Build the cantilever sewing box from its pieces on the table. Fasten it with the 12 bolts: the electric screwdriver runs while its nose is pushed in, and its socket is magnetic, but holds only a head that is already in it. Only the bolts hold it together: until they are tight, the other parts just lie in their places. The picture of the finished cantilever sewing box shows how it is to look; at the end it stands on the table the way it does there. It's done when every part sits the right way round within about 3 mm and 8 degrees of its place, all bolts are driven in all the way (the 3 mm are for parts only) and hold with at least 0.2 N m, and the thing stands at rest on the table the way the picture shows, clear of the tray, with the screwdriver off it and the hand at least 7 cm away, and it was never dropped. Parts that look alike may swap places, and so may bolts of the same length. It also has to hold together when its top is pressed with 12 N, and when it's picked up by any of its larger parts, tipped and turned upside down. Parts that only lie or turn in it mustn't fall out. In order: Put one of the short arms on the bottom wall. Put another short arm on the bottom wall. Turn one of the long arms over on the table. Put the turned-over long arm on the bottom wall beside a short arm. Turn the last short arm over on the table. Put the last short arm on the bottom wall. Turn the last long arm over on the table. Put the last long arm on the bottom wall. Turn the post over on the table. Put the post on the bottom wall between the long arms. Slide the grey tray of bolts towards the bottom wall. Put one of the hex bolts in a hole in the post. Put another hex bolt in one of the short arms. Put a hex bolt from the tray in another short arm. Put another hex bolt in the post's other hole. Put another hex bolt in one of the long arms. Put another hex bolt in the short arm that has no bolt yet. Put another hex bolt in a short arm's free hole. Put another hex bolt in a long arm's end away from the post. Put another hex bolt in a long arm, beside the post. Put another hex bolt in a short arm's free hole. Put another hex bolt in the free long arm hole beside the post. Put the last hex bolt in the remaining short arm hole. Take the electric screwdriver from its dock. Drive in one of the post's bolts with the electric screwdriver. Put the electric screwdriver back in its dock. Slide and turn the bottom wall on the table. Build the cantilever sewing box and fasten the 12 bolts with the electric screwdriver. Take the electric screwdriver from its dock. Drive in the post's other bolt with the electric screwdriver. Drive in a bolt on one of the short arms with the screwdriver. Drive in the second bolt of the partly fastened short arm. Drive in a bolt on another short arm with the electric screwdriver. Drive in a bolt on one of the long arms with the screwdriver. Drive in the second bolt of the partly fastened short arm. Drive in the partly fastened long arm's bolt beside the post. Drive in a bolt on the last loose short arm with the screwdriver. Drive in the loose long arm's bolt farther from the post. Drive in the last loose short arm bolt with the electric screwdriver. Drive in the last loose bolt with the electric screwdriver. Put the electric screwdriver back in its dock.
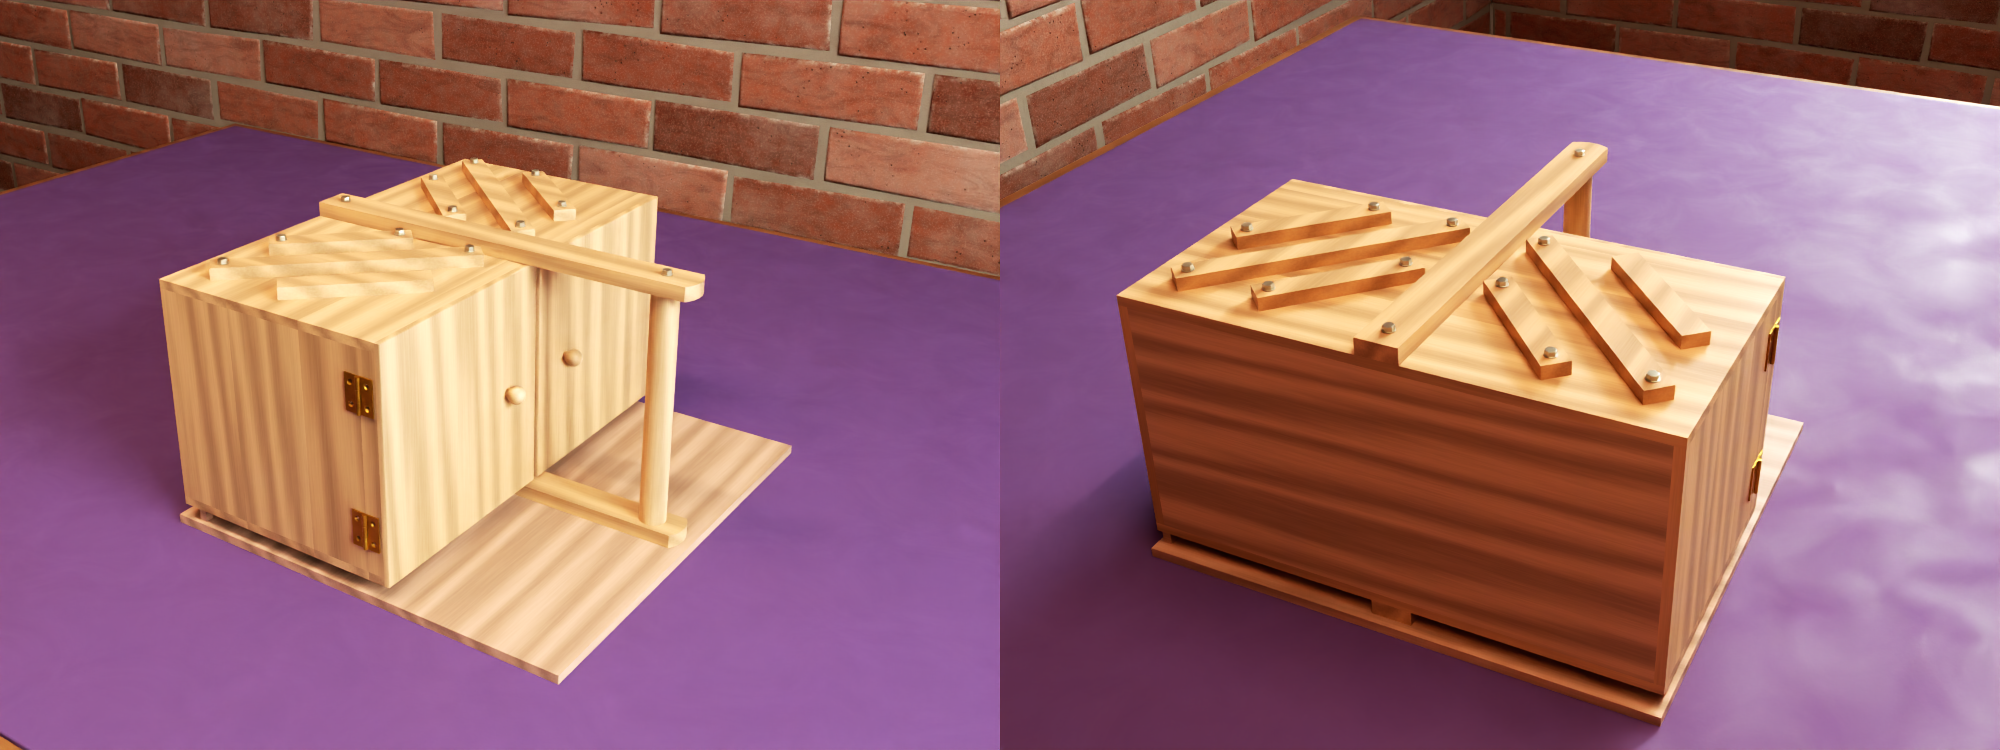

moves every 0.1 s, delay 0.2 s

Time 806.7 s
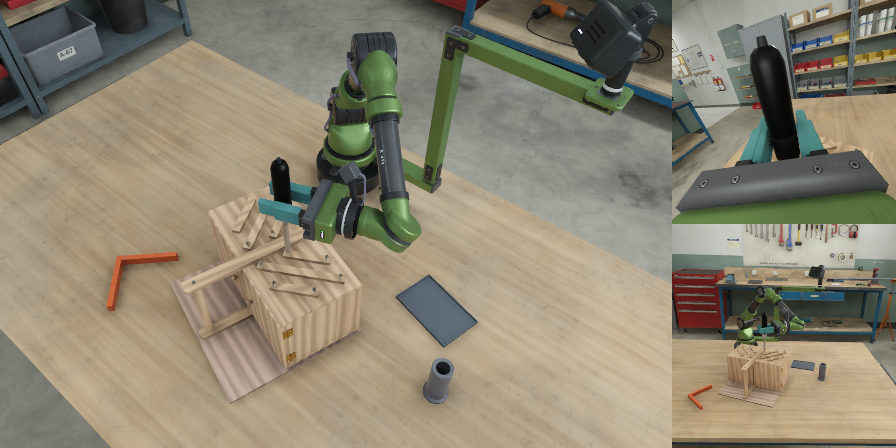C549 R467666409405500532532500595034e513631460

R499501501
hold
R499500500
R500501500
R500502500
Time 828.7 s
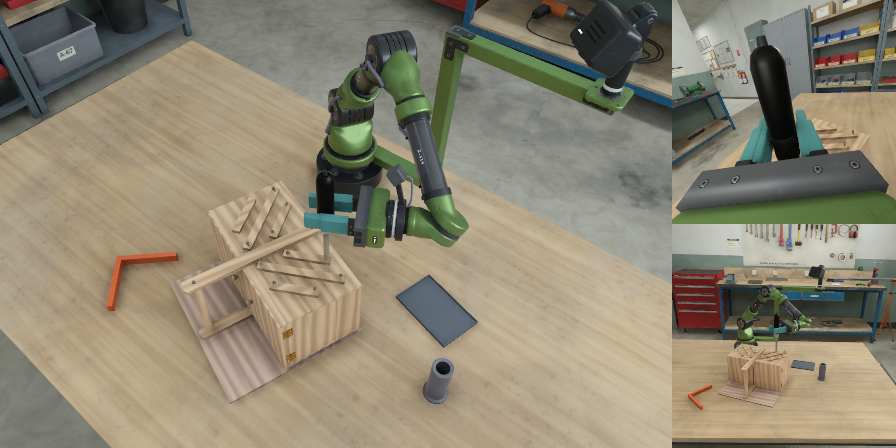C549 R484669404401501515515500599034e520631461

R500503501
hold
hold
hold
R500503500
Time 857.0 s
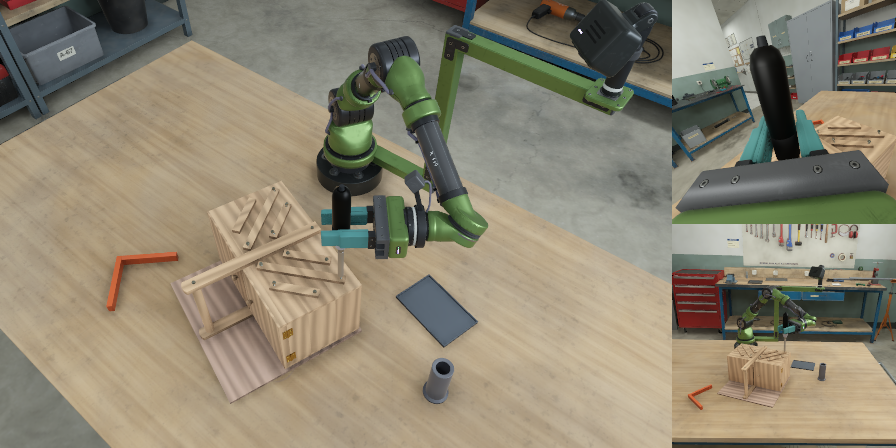C549 R491667392400501498498501600034e522633459

R501502500500499500500
R500503500
R500504500
hold
hold
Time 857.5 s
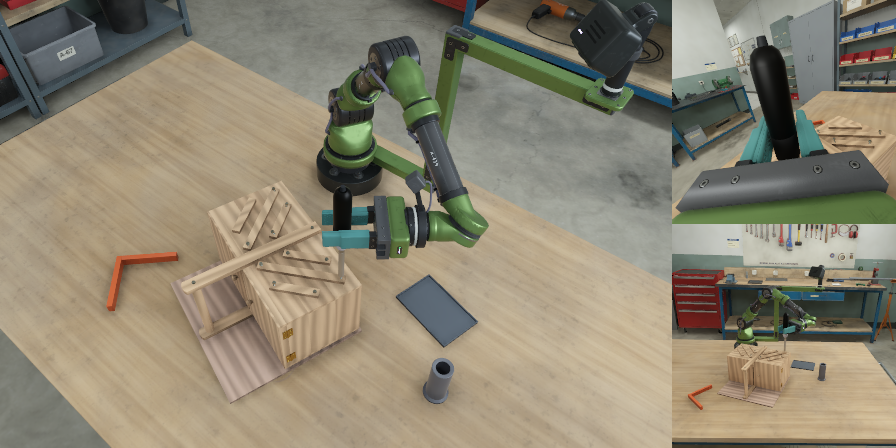C549 R491667392400500497497500600034e522633459

hold
hold
hold
hold
R500502500
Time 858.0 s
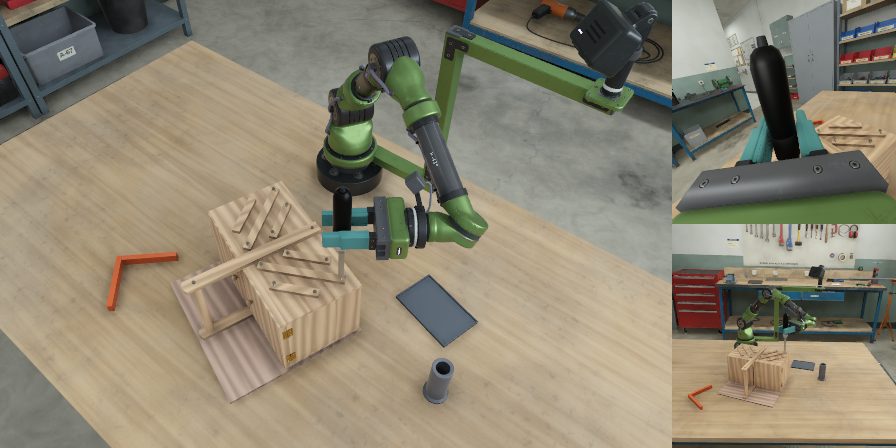C549 R491667392400500497497501600034e522633458

hold
hold
hold
hold
R500503500
R500504500
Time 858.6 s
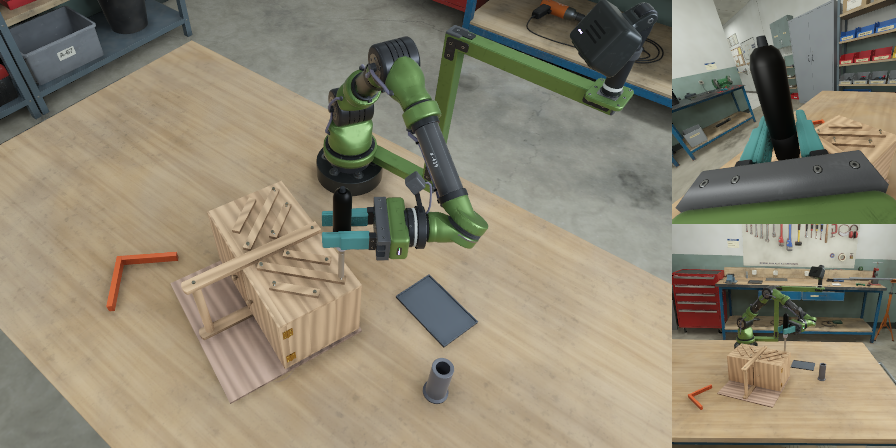C549 R491667392400500497497501600034e521633458

R500505500
R500505501
R500505501
hold
hold
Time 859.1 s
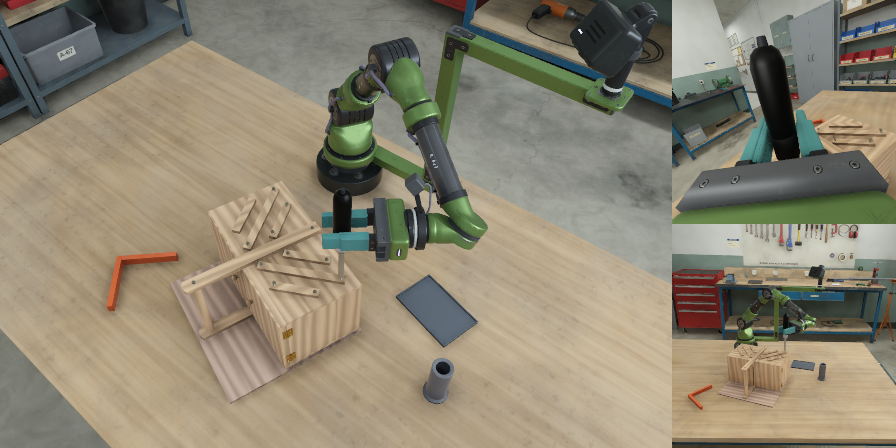C549 R491668392400500497497501600034e521633458

hold
R500504501
hold
hold
hold
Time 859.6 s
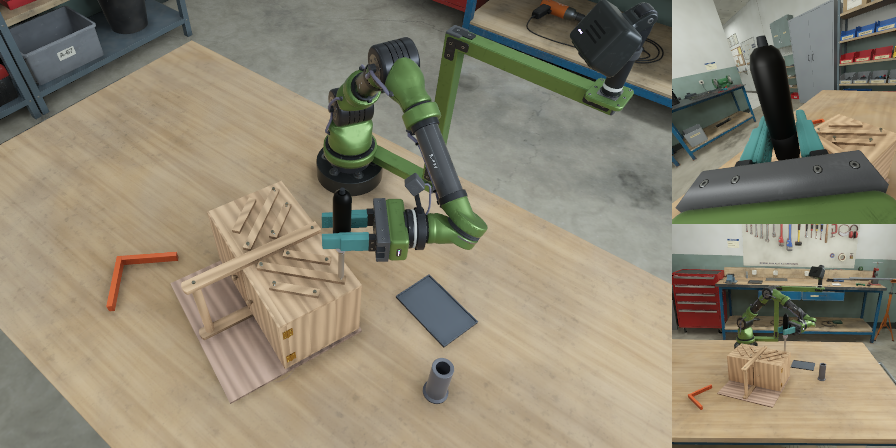C549 R491668392400500497497501600034e521634458

R500504500
hold
hold
R500504500
hold
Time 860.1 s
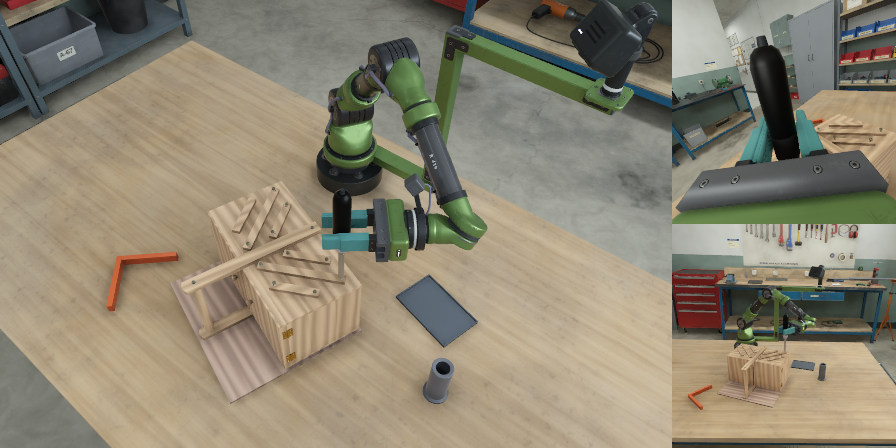C549 R491669392400500497497501600034e521634458

hold
hold
hold
hold
R500504500
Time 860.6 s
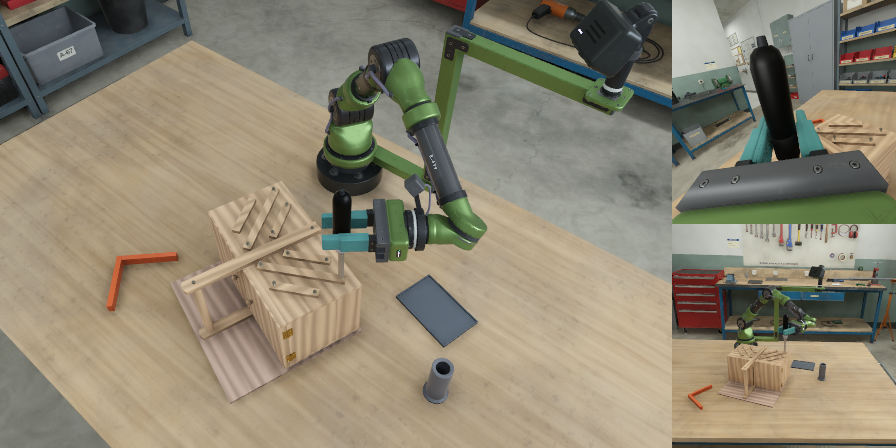C549 R491669392400500497497500600034e521634458

hold
R500504501
hold
hold
hold
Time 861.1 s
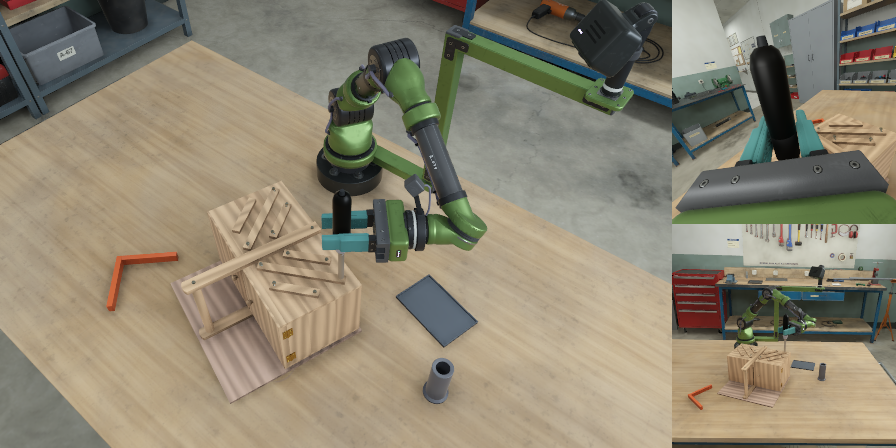C549 R491669392400501497497501600034e521634458

hold
hold
hold
R500504500
hold
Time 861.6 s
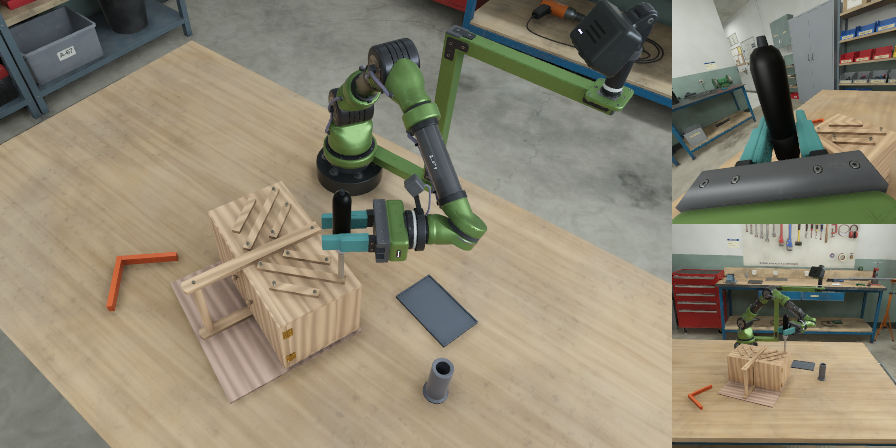C549 R491669392400501497497501600034e521634458

R500504501
hold
hold
R500504500
hold
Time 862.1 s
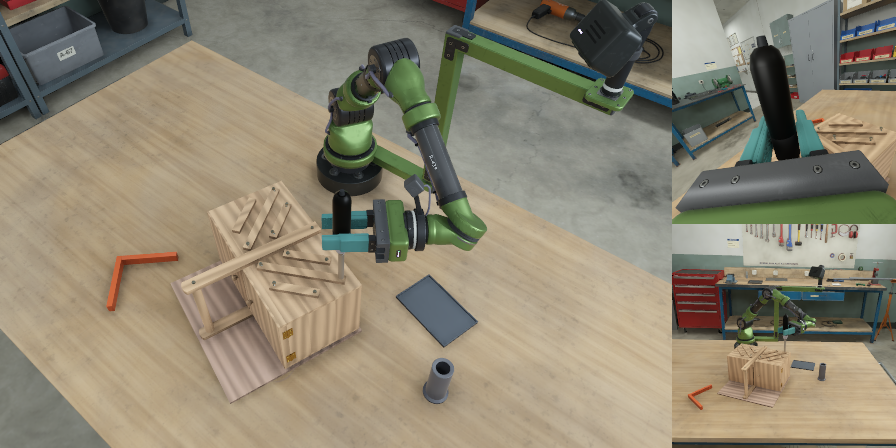C549 R491669392400501497497501600034e521634458

hold
hold
hold
hold
R500504500
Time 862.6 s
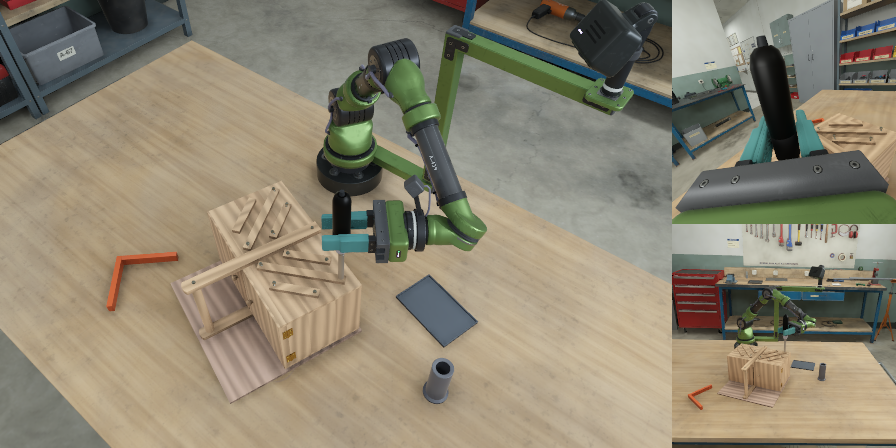C549 R491669392400501497497501600034e521634458

hold
hold
hold
hold
R500504501
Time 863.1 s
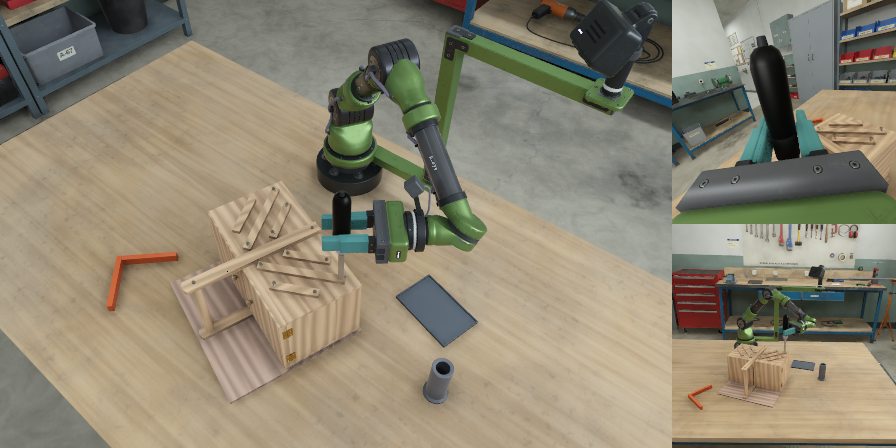C549 R491669392400501497497500600034e521634458

hold
hold
hold
R500504500
hold
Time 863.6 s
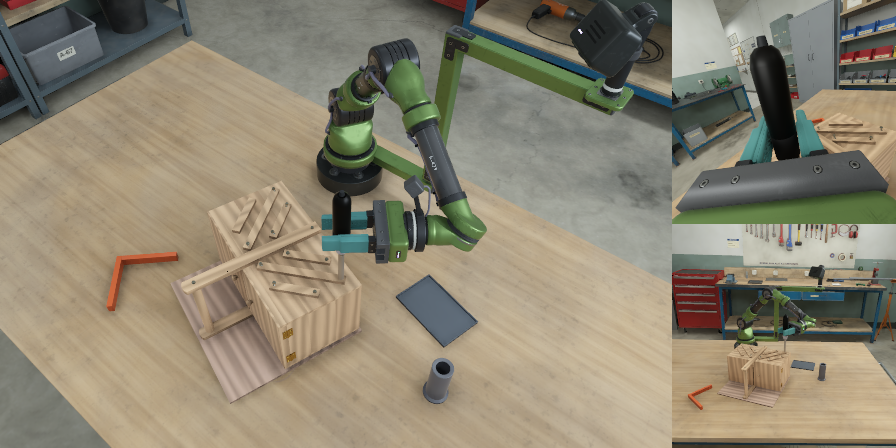C549 R491670392400501497497501600034e521634458

hold
hold
hold
hold
hold
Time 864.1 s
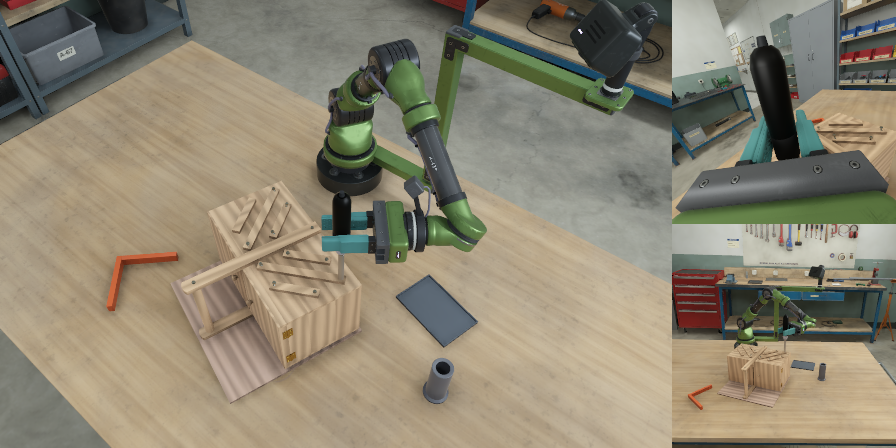C549 R491670392400501497497500600034e521634458

R500504500
hold
hold
hold
R500504501
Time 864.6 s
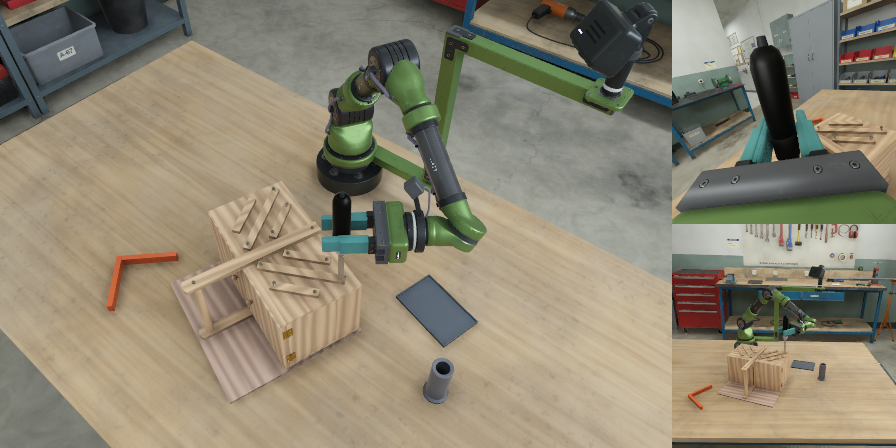C549 R491670392400501497497500600034e521634458

hold
hold
R500505500
hold
hold
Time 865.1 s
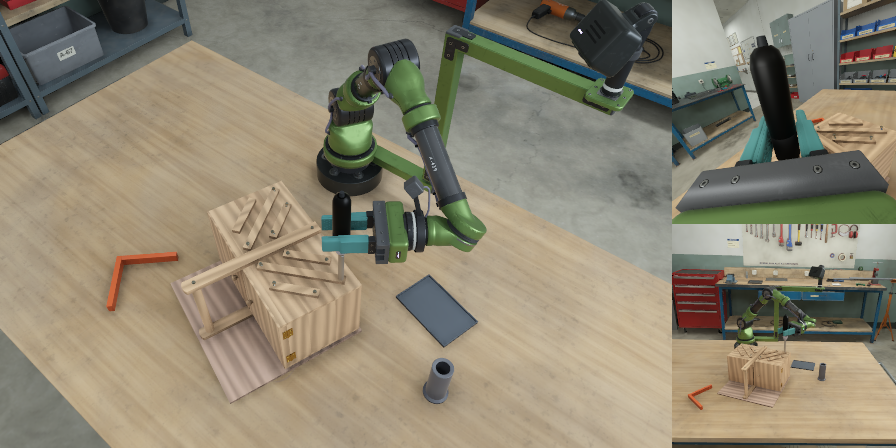C549 R491670392400501497497501600034e521634458

hold
hold
hold
hold
hold
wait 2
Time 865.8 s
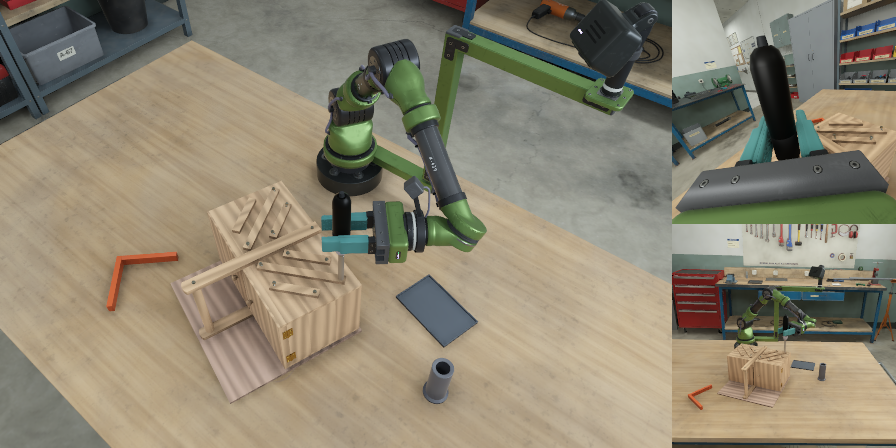C549 R491670392400501497497500600034e521634458

hold
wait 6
R501502500
R501498500
R501493500
R500489501
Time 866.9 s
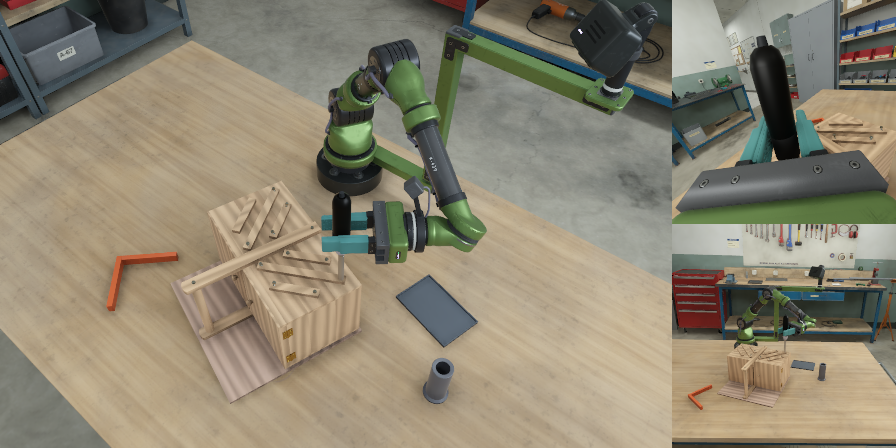C549 R491669392400500497497500600034e522634458

R500488500
R500491500
hold
R500498500
hold
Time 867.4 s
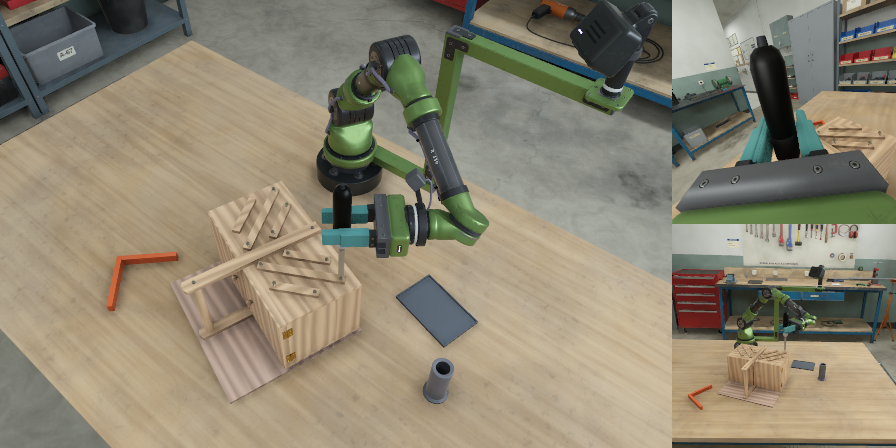C549 R491665392400500497497501600034e522633459

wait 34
R498498500500501500500
R493495500500502500500
R485494500500503500500e491499498
R476494499500504500500
R466495498500505500500
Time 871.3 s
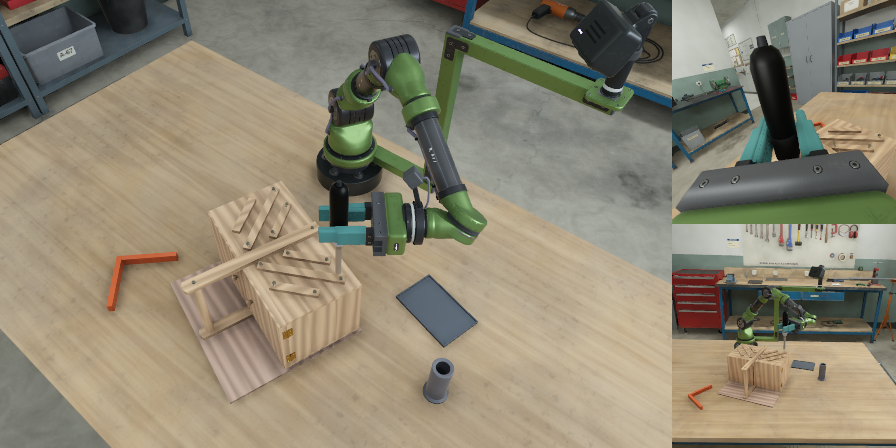C549 R489664392400500499499501600034e522633459

R457497497500506500500
R456500496500507500500
R462503496500506500500
R471504497500504500500
R480505499500503500500
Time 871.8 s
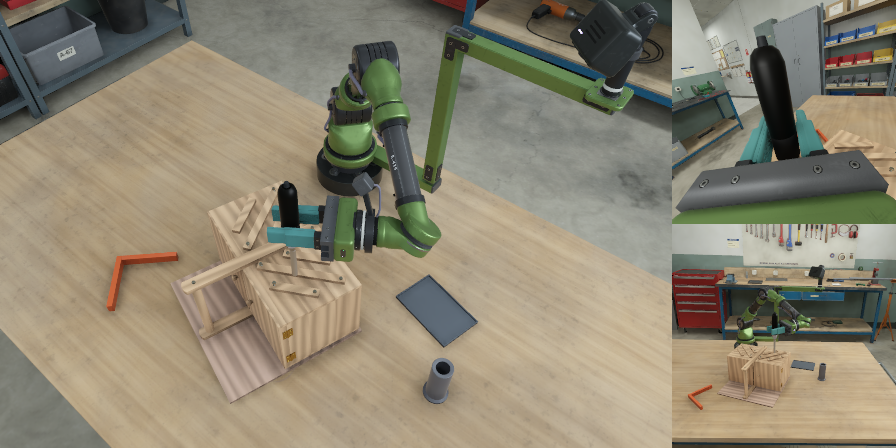C549 R469663391401500510510500599034e513633456

R489505500500502500500
R496504500
R500503500
R501503500
R501503500
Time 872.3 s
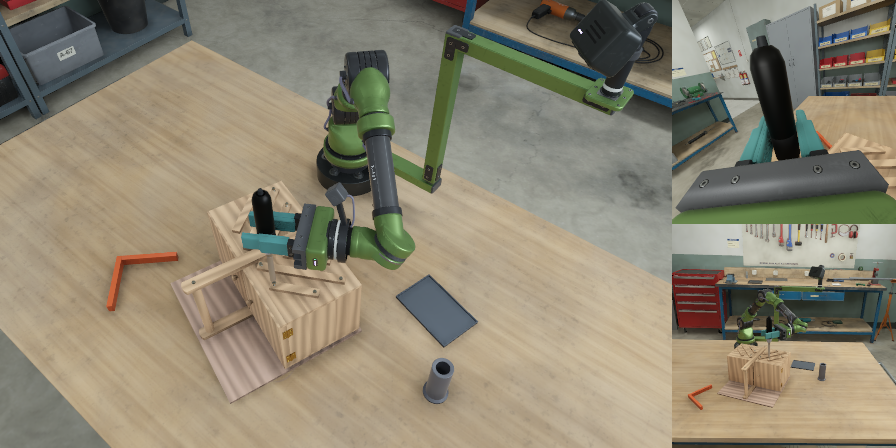C549 R461665390401500514514500599034e510636453

R500503500
R500503500
R500502500
R500503500
hold
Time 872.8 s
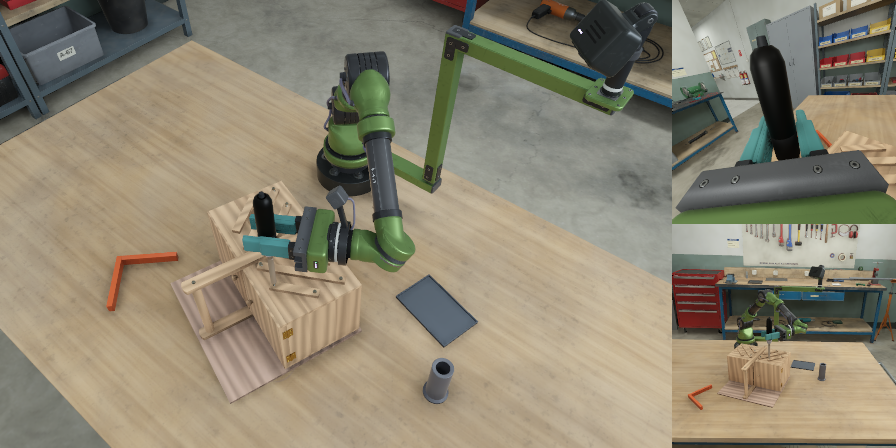C549 R461667390401500514514501599034e510636453

R500503500
R500503500
hold
R500503500
hold
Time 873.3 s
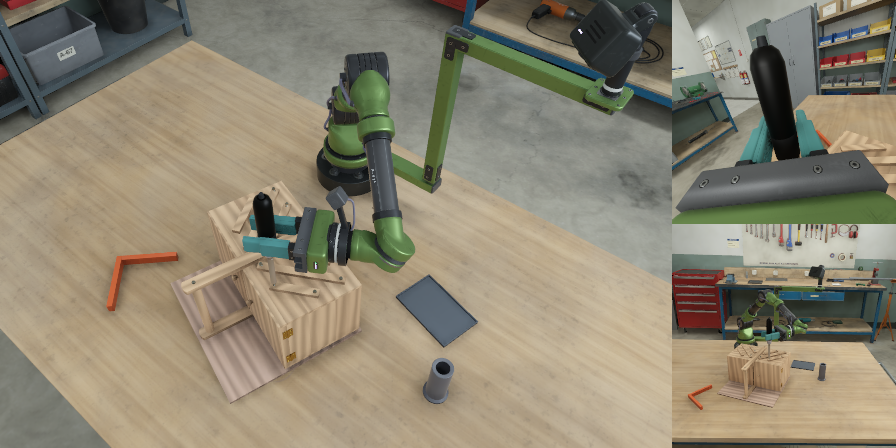C549 R461667390401500514514501599034e510636453

hold
hold
hold
hold
hold
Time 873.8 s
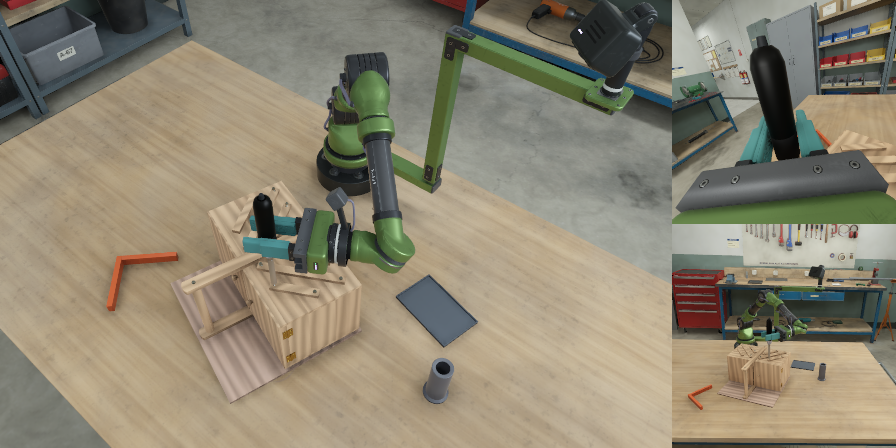C549 R461667390401500514514500599034e510636453

hold
R500502500
R500503500
R500504500
R500505500
R500505500
R500505500
R500505501
R500505501
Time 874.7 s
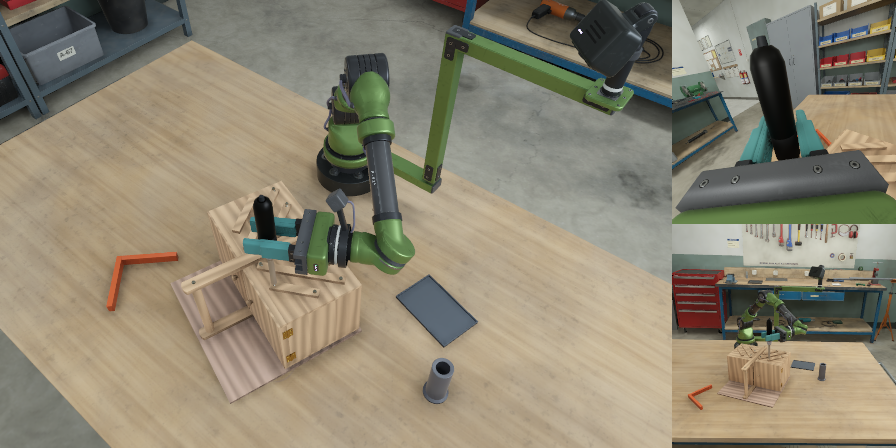C549 R461668390401500514514500599034e510637452

hold
hold
hold
hold
hold
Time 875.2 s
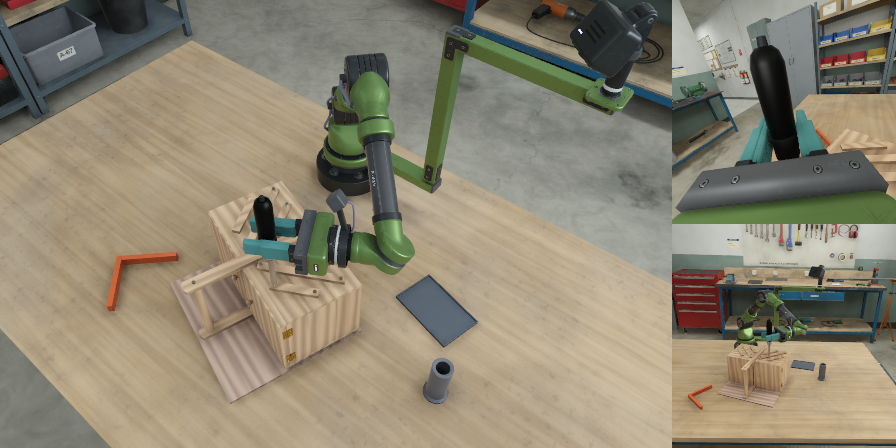C549 R461668390401501514514501599034e509637452

hold
hold
Re497503497
hold
R500505500
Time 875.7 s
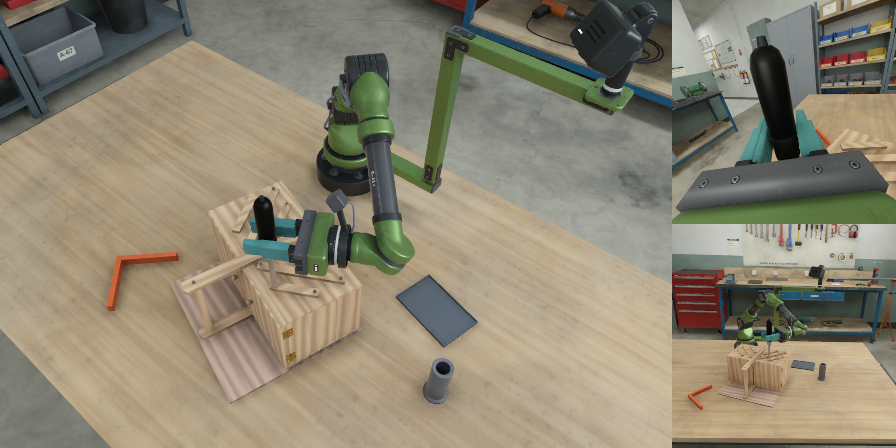C549 R461669390401500514514501599034e509637452

hold
hold
hold
hold
hold
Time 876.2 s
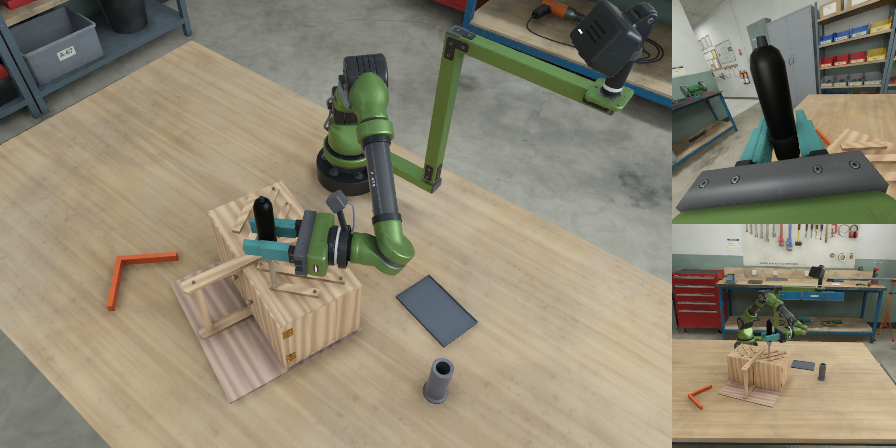C549 R461669390401500514514500599034e509637452

hold
hold
R500505501
hold
hold
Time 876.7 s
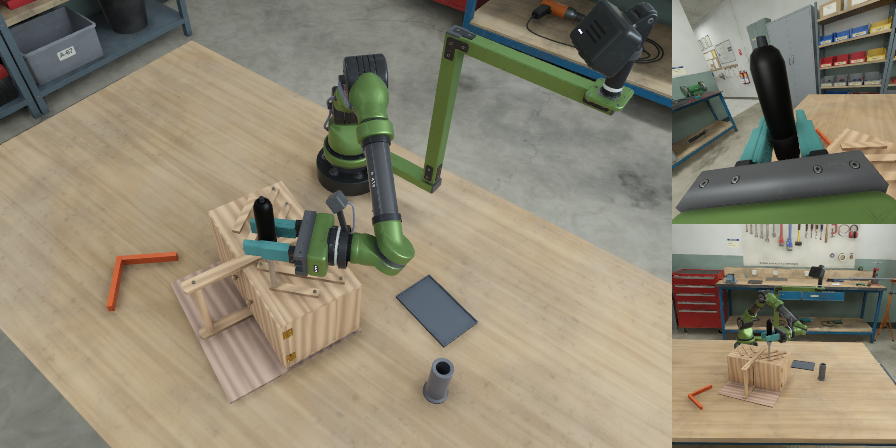C549 R461669390401500514514500599034e509637452

R500505500
hold
hold
hold
hold
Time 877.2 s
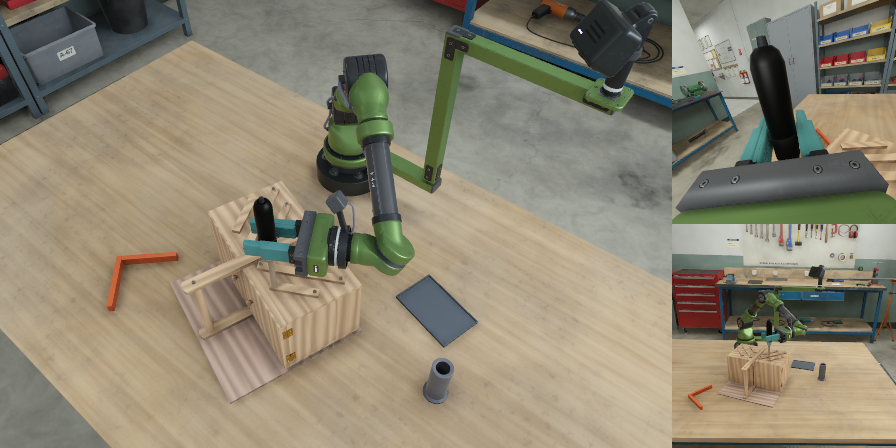C549 R461669390401501514514500599034e509637452

hold
hold
hold
hold
hold
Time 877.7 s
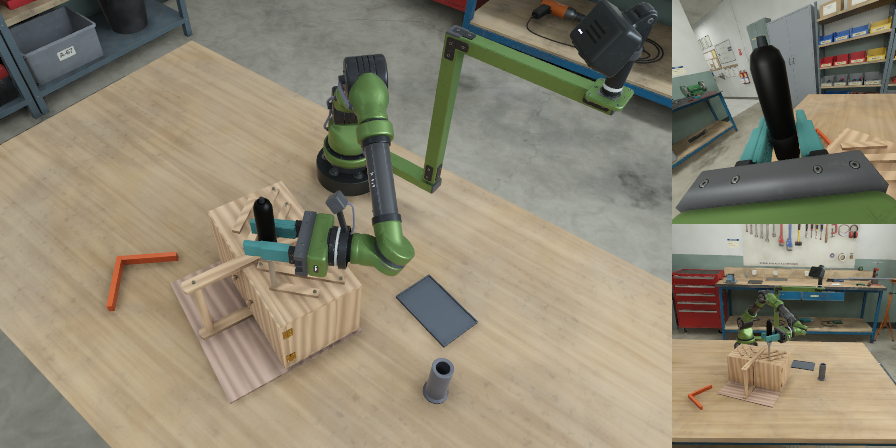C549 R461669390401501514514500599034e509637452

hold
R500504500
hold
hold
hold
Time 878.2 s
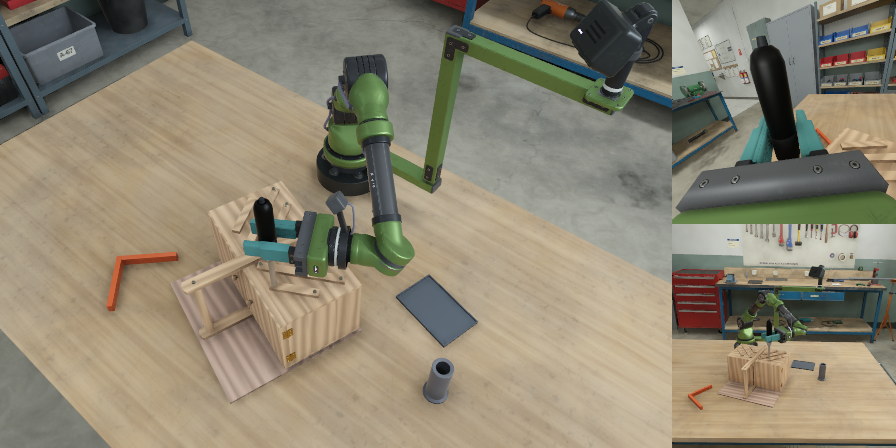C549 R461669390401501514514500599034e509637452

R500504500
hold
hold
R501504500
hold
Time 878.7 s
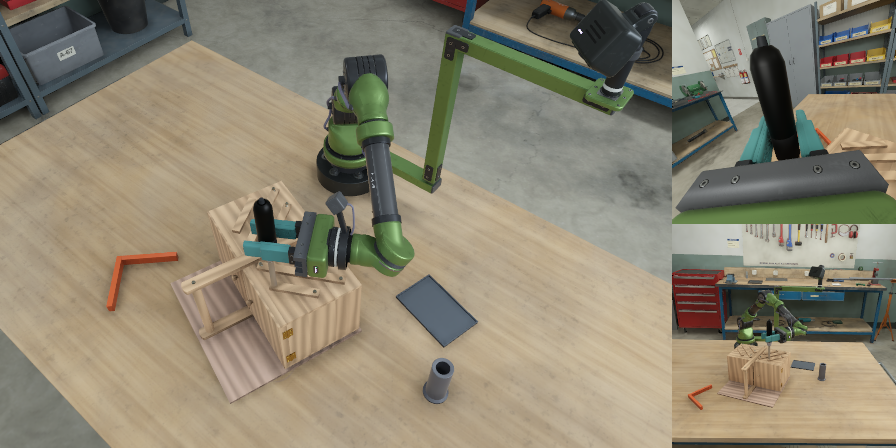C549 R461669390401501514514500599034e509637452

R500505500
hold
hold
hold
hold
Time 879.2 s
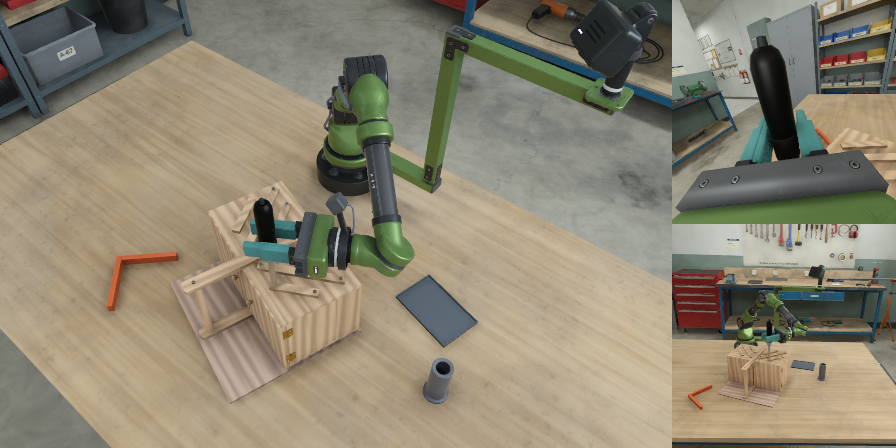C549 R461670390401501514514500599034e509637452

hold
hold
hold
hold
hold
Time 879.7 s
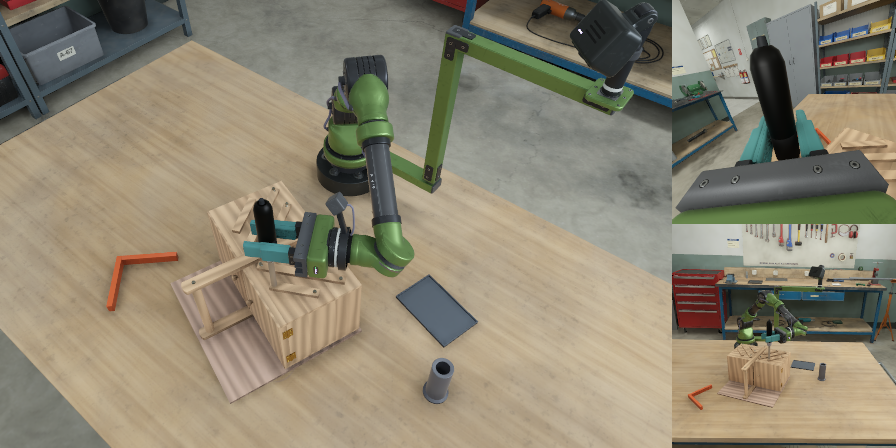C549 R461670390401501514514500599034e509637452

hold
R500504501
hold
hold
hold
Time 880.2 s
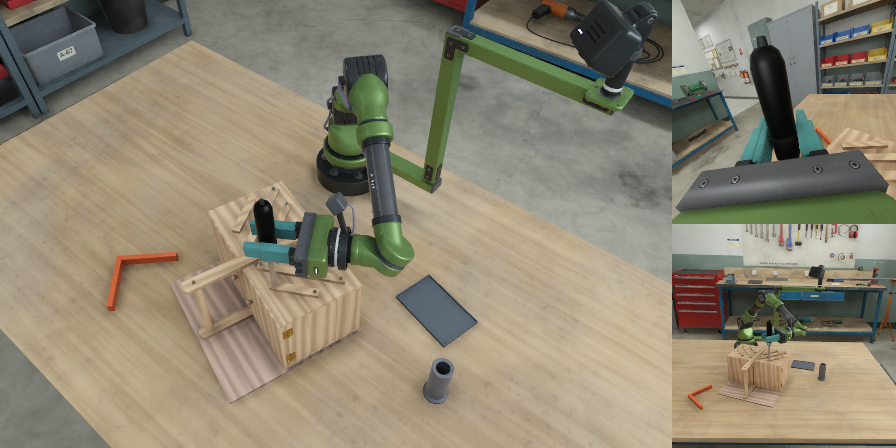C549 R461670390401500513513500599034e509637452

R501505500500501501500
hold
hold
hold
hold
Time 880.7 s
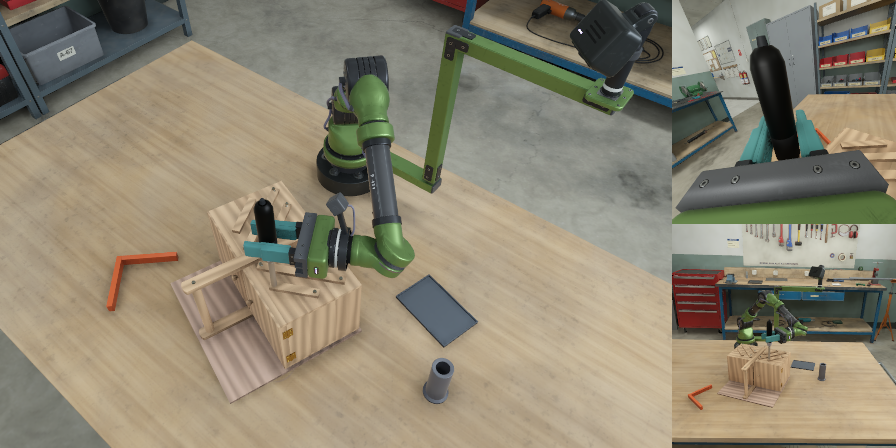C549 R462670390401500514514500599034e509637451

hold
hold
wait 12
R500502500
R500498500
R500492500
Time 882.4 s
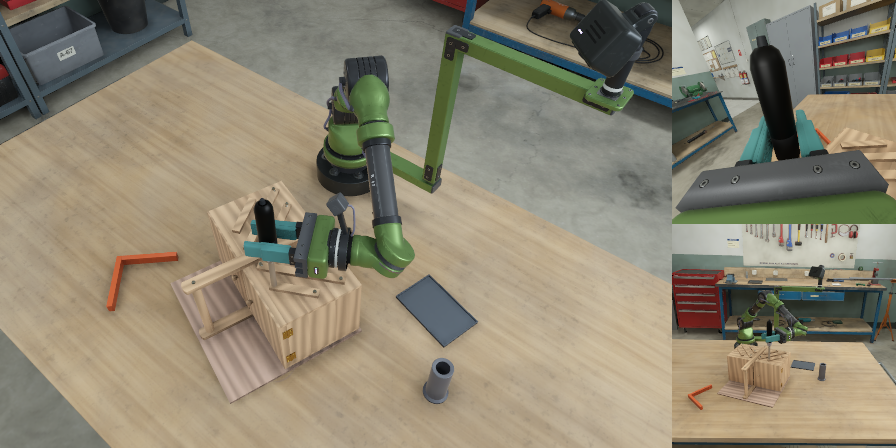C549 R462670390401500515515500599034e509637451

R500489501
R500487500
R500491500
hold
hold
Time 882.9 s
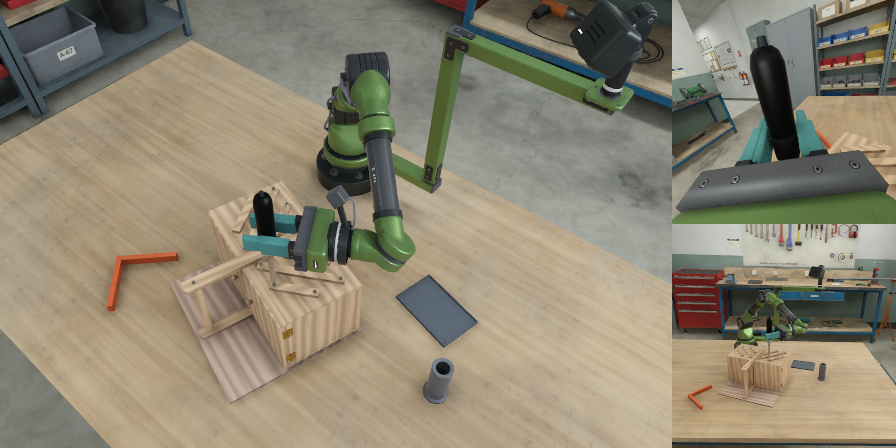C549 R462665390401500515515500599034e510636453

hold
R500499500
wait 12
R498499503
R495498508
R491498514e490490511
R488498519
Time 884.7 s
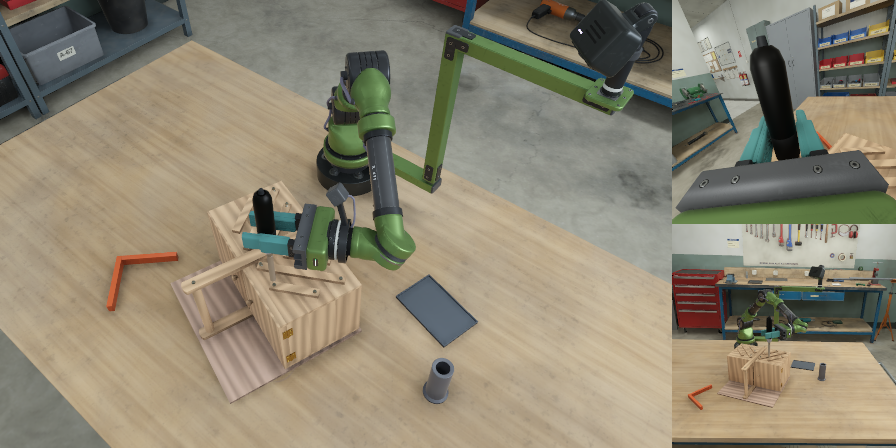C549 R461665390401500515515501599034e510635453

R488500520
R490501516
R493502510
R496503504
R498503501
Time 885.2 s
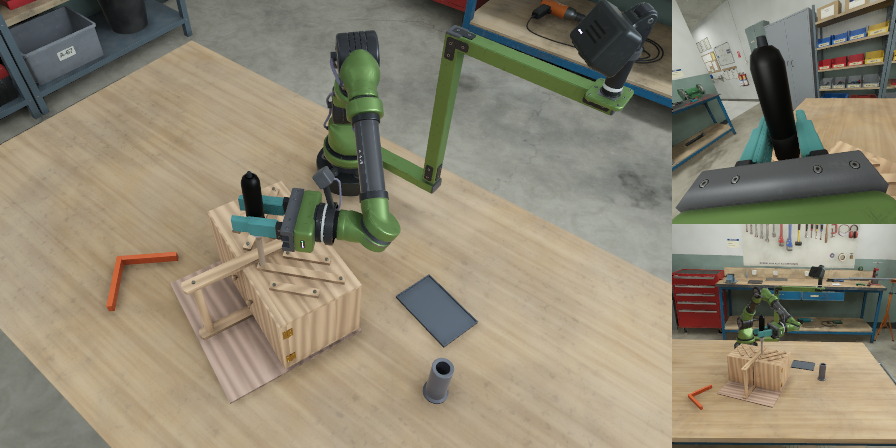C549 R456665399401500515515501599034e505630460

R499503500
R500503500
hold
R501501500
R501501501
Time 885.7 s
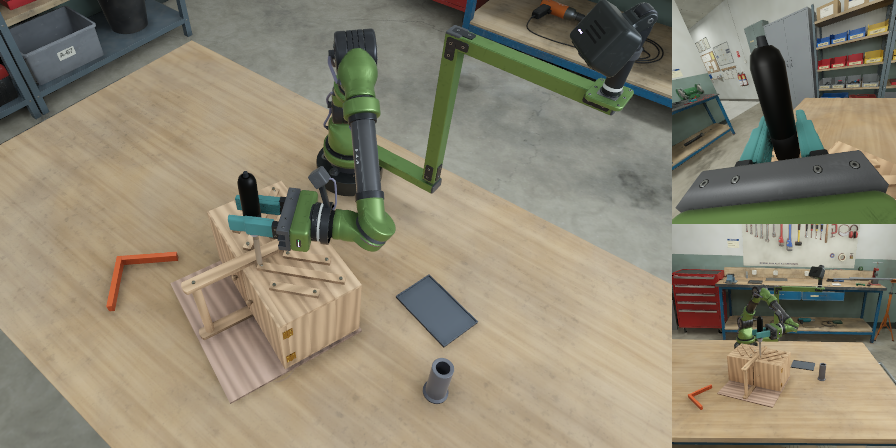C549 R455666400401500515515501599034e505630460

hold
R500501502
hold
R500503501
hold
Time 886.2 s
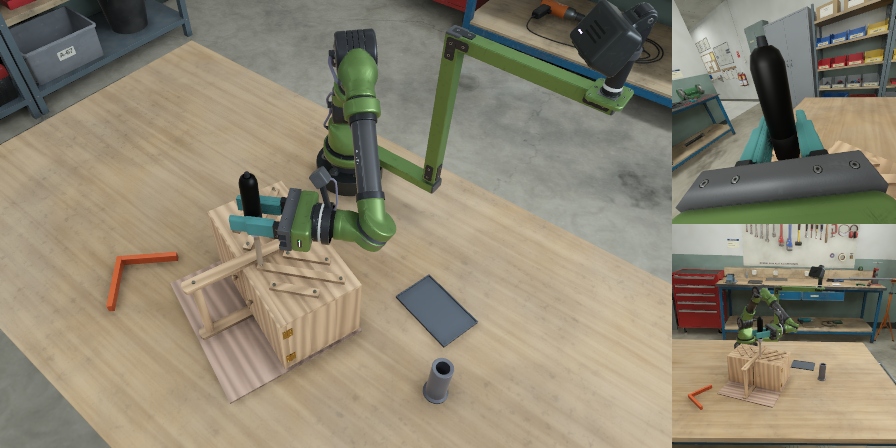C549 R455667401401500515515501599034e505630460

R501504500
hold
R500504500
hold
hold
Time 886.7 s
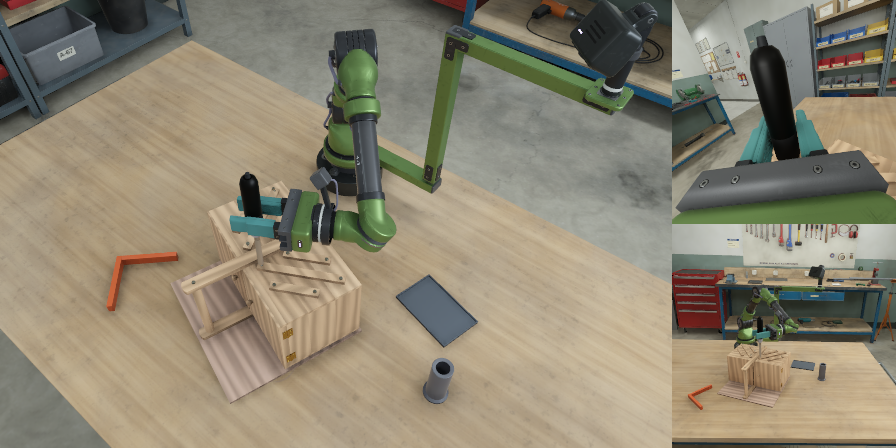C549 R455667401401500515515501599034e505630460

hold
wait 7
R500503500
R500504500
R500505500
R499506500
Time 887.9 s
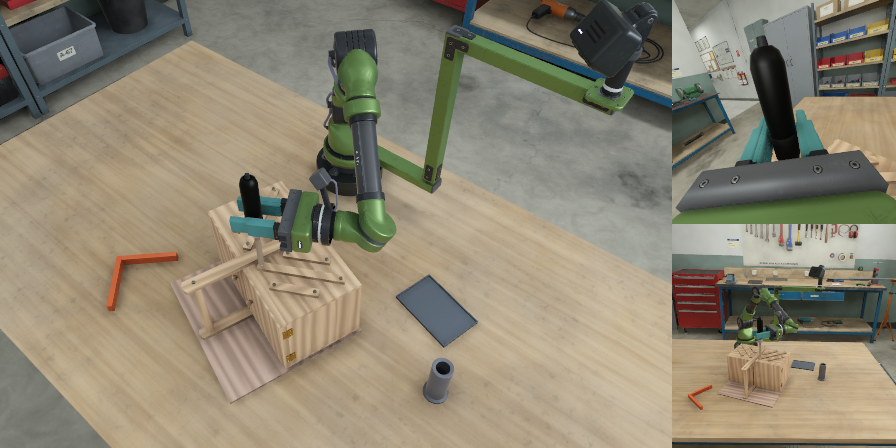C549 R455668401401500515515501599034e505630460

hold
hold
R500505500
hold
hold
